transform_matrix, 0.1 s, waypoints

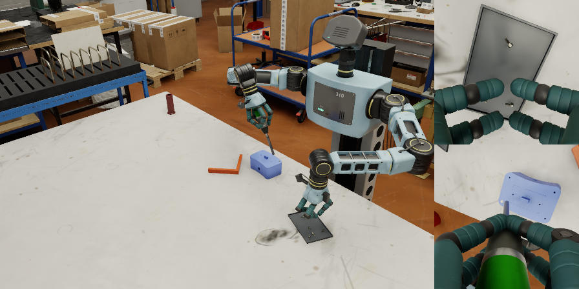R 392 -132 211, -6 41 -91, 16 -90 -41, 0, tips 20 -5 126, 19 5 126, -19 12 129, -19 -15 130. L 521 241 49, 0 -5 -100, -100 8 -1, 5, tips 19 11 109, 19 -10 108, -19 -10 108, -19 10 108. Base. Camera 1353 833 929, -52 -69 -51, -78 63 -6
right matrix: 0.986 0.159 -0.057 0.392 0.168 -0.897 0.408 -0.132 0.014 -0.411 -0.911 0.211; gripper: 0.000; thumb: 0.020 -0.005 0.126; index: 0.019 0.005 0.126; middle: -0.019 0.012 0.129; ring: -0.019 -0.015 0.130
left matrix: -0.076 -0.997 0.003 0.521 -0.996 0.075 -0.050 0.241 0.050 -0.007 -0.999 0.049; gripper: 0.005; thumb: 0.019 0.011 0.109; index: 0.019 -0.010 0.108; middle: -0.019 -0.010 0.108; ring: -0.019 0.010 0.108
base: 0.000 0.000 0.000

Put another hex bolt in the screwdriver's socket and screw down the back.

right matrix: 0.986 0.166 -0.027 0.406 0.168 -0.961 0.219 -0.138 0.010 -0.221 -0.975 0.245; thumb: 0.018 0.010 0.117; index: 0.019 -0.022 0.107; middle: -0.019 -0.023 0.104; ring: -0.019 0.022 0.104
left matrix: -0.079 -0.997 0.010 0.539 -0.996 0.078 -0.035 0.264 0.034 -0.013 -0.999 0.034; gripper: 0.006; index: 0.019 -0.011 0.109; middle: -0.019 -0.011 0.109; ring: -0.019 0.011 0.109
